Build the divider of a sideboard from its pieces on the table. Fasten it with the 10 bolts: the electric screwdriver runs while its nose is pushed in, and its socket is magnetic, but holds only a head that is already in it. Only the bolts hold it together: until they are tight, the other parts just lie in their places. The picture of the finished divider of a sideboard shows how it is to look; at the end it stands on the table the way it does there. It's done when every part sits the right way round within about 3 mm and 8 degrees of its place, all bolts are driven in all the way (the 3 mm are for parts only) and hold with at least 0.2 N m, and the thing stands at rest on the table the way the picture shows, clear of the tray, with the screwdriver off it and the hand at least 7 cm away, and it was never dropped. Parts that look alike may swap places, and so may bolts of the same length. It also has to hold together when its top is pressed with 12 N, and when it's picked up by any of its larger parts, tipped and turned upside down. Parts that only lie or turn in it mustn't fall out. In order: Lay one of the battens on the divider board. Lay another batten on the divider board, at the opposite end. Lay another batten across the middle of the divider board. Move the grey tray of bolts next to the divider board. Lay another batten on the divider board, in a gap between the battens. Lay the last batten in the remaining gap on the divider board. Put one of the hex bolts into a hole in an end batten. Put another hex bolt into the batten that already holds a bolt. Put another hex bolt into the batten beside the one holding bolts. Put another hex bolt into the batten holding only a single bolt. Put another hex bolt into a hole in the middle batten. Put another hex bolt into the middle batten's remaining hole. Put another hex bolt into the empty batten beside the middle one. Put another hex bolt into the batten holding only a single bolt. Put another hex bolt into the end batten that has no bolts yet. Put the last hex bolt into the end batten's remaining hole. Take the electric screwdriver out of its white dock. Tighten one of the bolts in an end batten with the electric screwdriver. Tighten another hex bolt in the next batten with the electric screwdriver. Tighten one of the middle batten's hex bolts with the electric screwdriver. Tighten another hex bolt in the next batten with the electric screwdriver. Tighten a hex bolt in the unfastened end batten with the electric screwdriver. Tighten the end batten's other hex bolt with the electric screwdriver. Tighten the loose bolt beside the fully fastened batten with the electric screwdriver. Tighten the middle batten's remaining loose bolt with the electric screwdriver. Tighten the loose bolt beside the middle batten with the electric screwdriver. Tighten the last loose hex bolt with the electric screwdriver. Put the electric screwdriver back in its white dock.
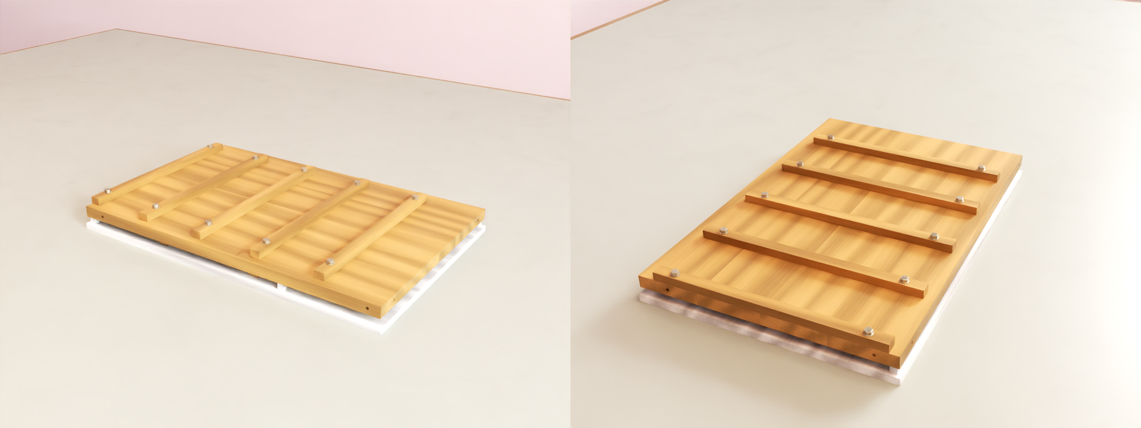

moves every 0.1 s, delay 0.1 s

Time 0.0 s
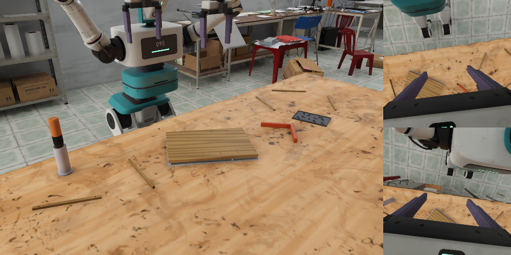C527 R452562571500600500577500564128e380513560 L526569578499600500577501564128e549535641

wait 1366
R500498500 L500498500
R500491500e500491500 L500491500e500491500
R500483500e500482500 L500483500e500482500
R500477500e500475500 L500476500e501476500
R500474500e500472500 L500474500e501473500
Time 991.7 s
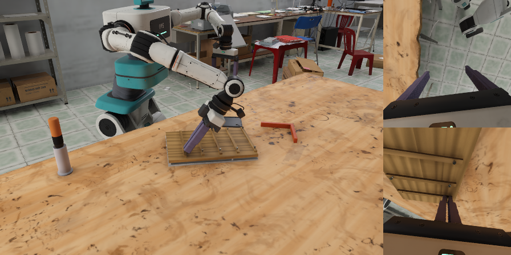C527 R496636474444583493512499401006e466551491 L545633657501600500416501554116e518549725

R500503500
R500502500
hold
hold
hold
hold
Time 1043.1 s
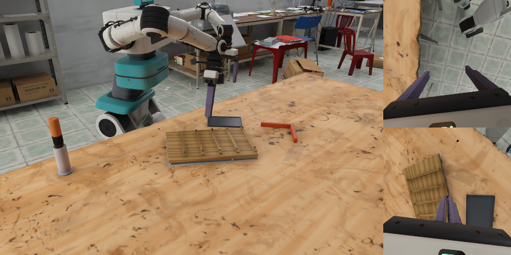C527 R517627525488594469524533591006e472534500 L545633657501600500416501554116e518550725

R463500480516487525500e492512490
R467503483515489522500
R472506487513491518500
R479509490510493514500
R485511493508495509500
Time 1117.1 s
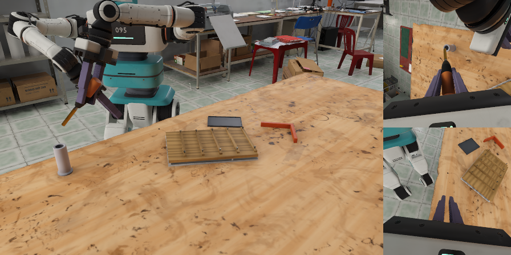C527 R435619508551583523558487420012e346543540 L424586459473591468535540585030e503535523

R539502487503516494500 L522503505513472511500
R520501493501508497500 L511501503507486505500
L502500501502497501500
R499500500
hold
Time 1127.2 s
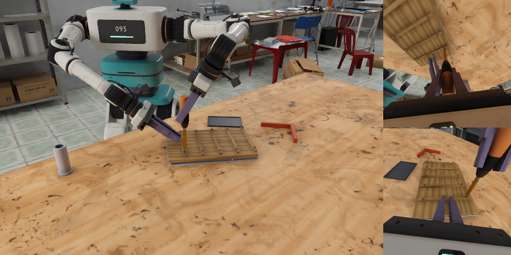C527 R489635492580560493491500400012e378566536 L491606475451587508484500401030e544546542

R500507500
R501506500
R501506501
R501506500
R500509500
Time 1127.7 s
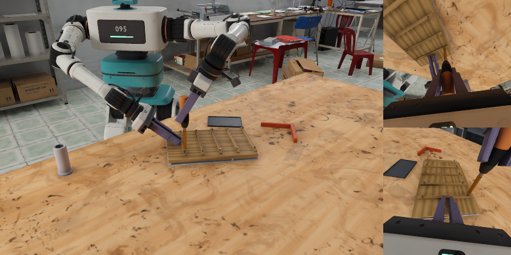C527 R490638492580560493492500400012e378569537 L490606475451587508484500401030e544546542

R500511501
R499513501
R499514501
hold
R498515502 L501501499
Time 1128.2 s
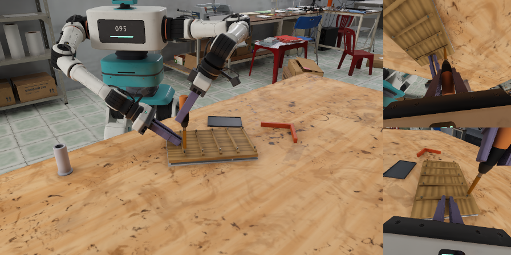C527 R490638492581558493492500400012e379571537 L490606475451587508484500401030e544546542

hold
hold
hold
hold
hold
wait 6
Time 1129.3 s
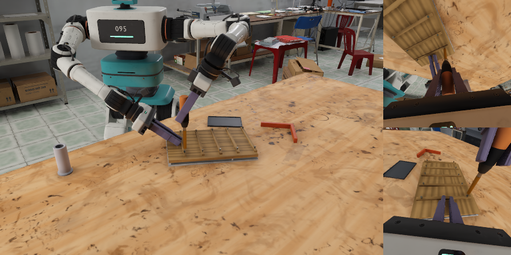C527 R490638491582557493491499400012e378572537 L490606475451587508484500401030e544546542

hold
hold
hold
hold
hold
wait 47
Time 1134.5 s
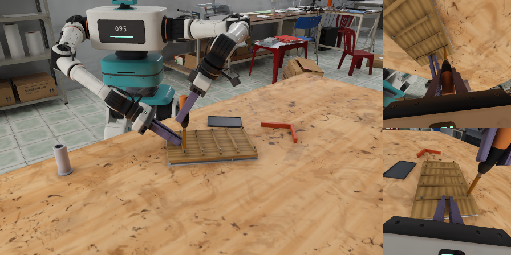C527 R490638491582557493491499400012e378572537 L490606475451587508484500401030e544546542

hold
hold
hold
hold
hold
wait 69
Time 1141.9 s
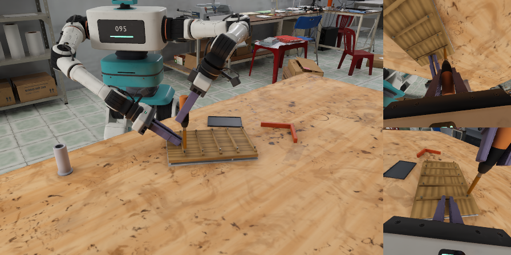C527 R490638491582557493491499400012e378572537 L490606475451587508484500401030e544546542

hold
hold
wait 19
L500502499
L500503499
L500505499
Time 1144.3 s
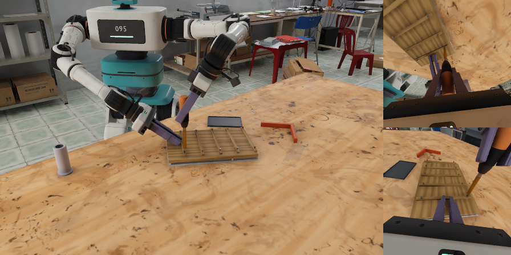C527 R490638491582557493491499400012e378572537 L490606475451587508484500401030e544546542

L500506499
L500506499
L500505499
L500504499
L500503499
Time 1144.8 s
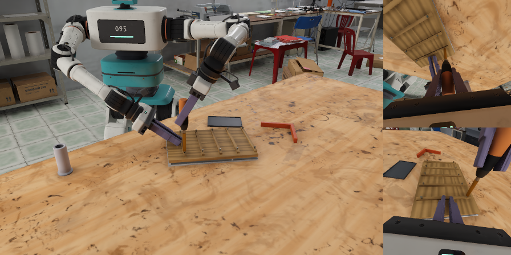C527 R490638491582557493491499400012e378572537 L490609475451587508484500401030e544547542

hold
hold
L501501499
hold
hold
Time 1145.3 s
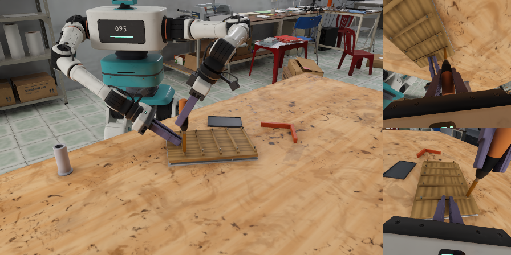C527 R490638491582557493491499400012e378572537 L490609475452587508484500401030e544547542

L500501499
hold
hold
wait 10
L500502499
L500503499
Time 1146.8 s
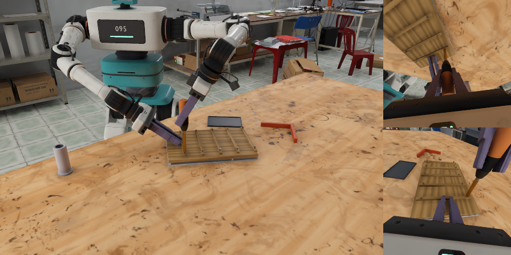C527 R490638491582557493491499400012e378572537 L490609475452587508484500401030e544547542

L500504499
L501506499
L501508499
L500508499
L500509499
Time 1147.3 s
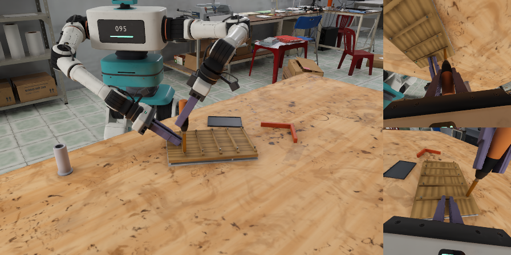C527 R490638491582557493491499400012e378572537 L490610475452587508484500401030e544547542

L500509499
hold
L501509499
hold
hold
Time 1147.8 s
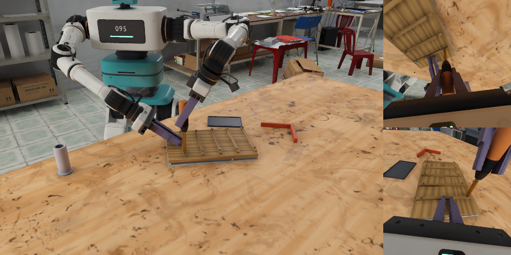C527 R490638492582557493491499400012e378572537 L490610475452587508484500401030e544547542

L500509499
hold
hold
hold
hold
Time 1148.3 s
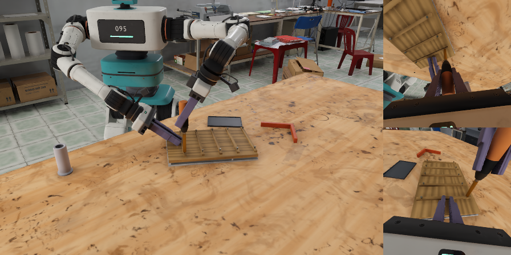C527 R490638492582557493491499400012e378572537 L490611475452587508484500401030e544547542

hold
L500509499
hold
hold
hold
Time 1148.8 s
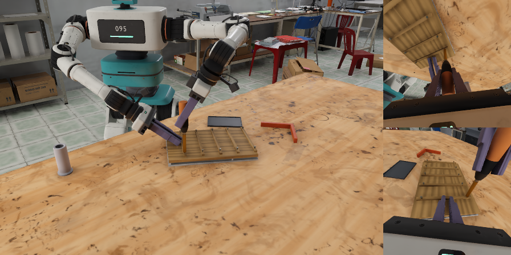C527 R490638492581557493491499400012e378572537 L490611475452587508484500401030e544547542

L500509499
hold
hold
hold
hold
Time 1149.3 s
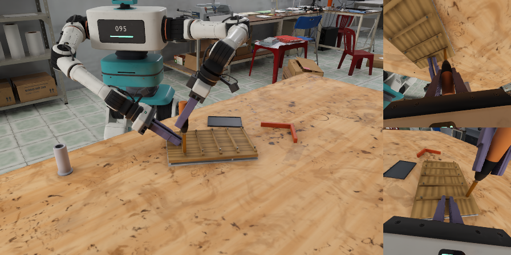C527 R490638492581557493491499400012e378572537 L490611475452587508484500401030e544547542

L500509499
hold
hold
L501509499
hold
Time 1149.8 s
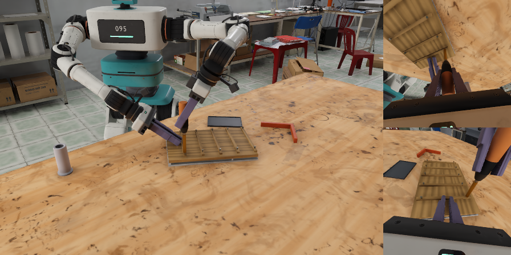C527 R490638492581557493491499400012e378572537 L490611475452587508484500401030e544548542

hold
hold
hold
hold
L501509499
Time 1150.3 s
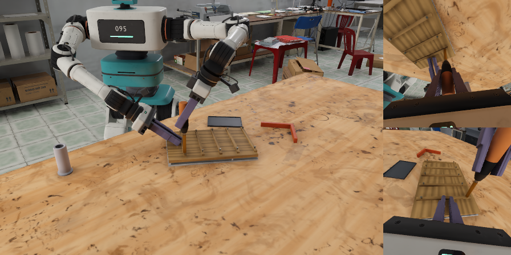C527 R490638492581557493491499400012e378572537 L490611475452587508484500401030e544548542

hold
hold
hold
hold
hold
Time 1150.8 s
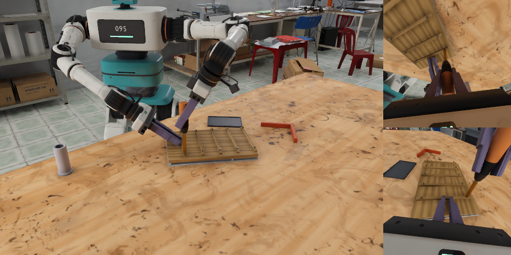C527 R490638492581557493491499400012e378572537 L490611475452587508484500401030e544548542

L501509499
hold
hold
hold
hold
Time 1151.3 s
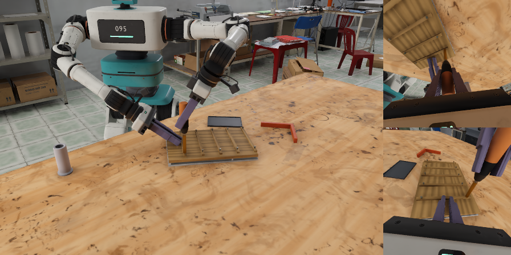C527 R490638492581557493491499400012e378572537 L490612475452587508485500401030e544548542

hold
hold
hold
hold
hold
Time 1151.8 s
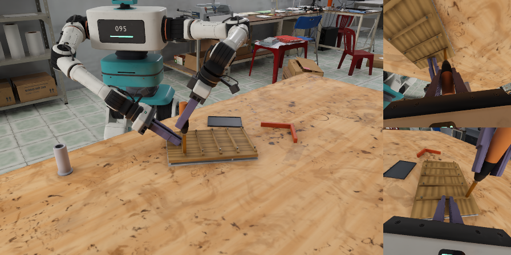C527 R490638492581557493491499400012e378572537 L490612475452587508484500401030e544548542

hold
hold
hold
hold
hold
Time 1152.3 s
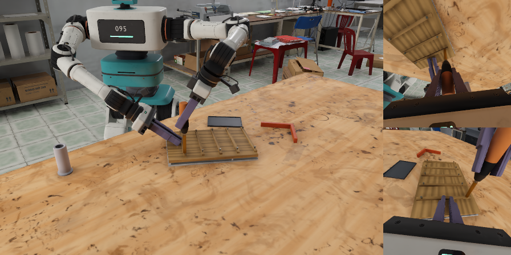C527 R490638492581557493491499400012e378572537 L490612475452587508484500401030e544548542

L500508499500499500500
L500507499500498500500
L500506498501497501500
L501504498501497501500
L501503499
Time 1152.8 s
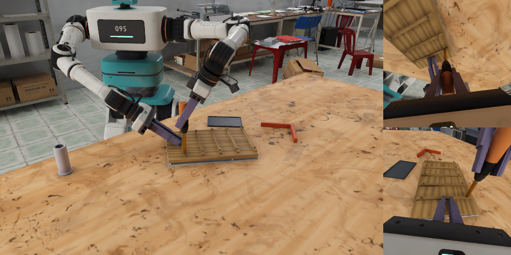C527 R490638492581557493491499400012e378572537 L490611475452587507486500401030e544548542

L501502499500499501500
L501500499
L501498499
L501495499
L503490499500499500500
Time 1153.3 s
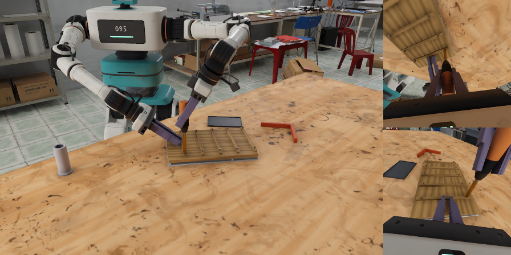C527 R490638492582557493491500400012e378571537 L490611475451587506489500401030e545548543

L507488500500498500500
L514491500500496500500
L523494500501495500500
L528497501501494500500
L527500501500493500500
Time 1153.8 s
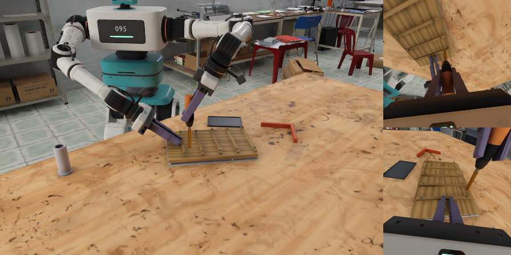C527 R490638491582557493491499400012e378572537 L496605475451587503494500400030e548546546

L521503501500495500500
L513504500500497500500
L506503499
L502502499
hold
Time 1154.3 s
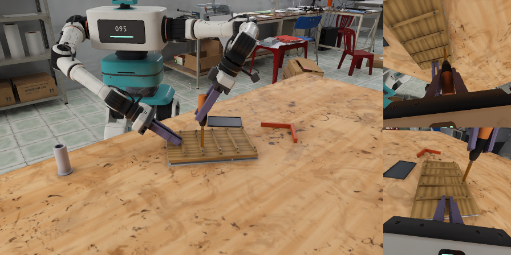C527 R490638491582557493491499400012e378571537 L505606476451587499502500400030e552547551

hold
hold
hold
hold
hold
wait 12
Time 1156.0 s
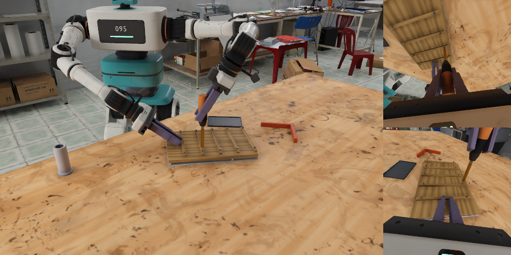C527 R490638491582557493491499400012e378571537 L505606476451587499502500400030e552547551

hold
hold
hold
hold
hold
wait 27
